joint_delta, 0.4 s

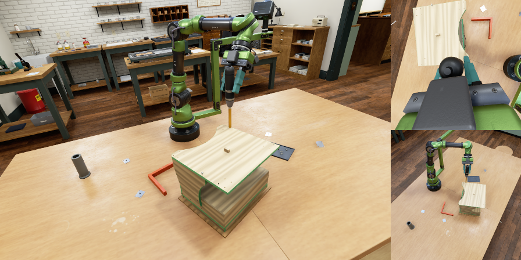R joints -39 3 -7 90 -65 106 61, 358 89 1111, 27 -45 -85, -88 -48 -2, 36. Camera 957 -238 1350, -83 26 -50, 35 93 -9

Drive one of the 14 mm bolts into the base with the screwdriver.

R501501500508505491508490
